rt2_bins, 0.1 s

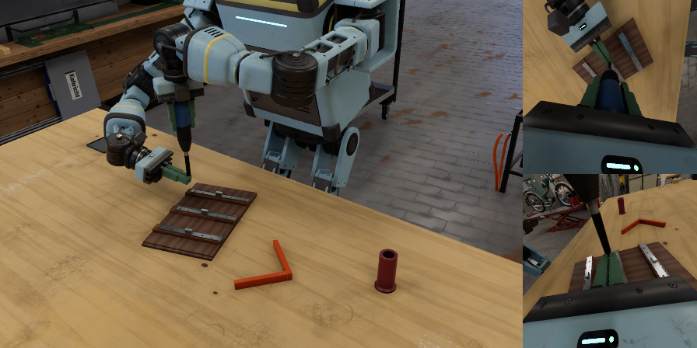R 429 -32 109, -26 94 -24, 97 26 -1, 2. L 425 -24 267, 0 0 -100, -87 50 0, 35. Base. Camera 1262 930 836, -66 -56 -50, -63 78 -3

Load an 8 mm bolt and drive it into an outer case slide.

0 128 128 128 128 128 128 255 129 128 128 128 128 153 254 128 128 128
